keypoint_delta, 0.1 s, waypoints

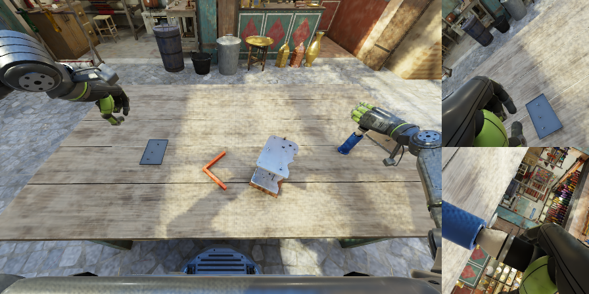R 599 411 510, 49 27 83, -86 0 51, 70, tips 15 4 125, 21 89 125, 4 89 125, -12 90 122, -28 93 108. L -279 295 353, 0 100 0, 0 0 -100, 4, tips 17 -33 107, 18 -61 108, 7 -43 74, -10 -40 66, -21 -39 60. Base. Head 0 50. Camera 580, 0 77 64, 100 0 0

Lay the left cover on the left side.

R500454500495500502503500498t500500500i500500500m500500500r500500500l500498501 L499500500501500495501500504t500500500i500500500m500500499r500500499l500500500 B500500500 E502500
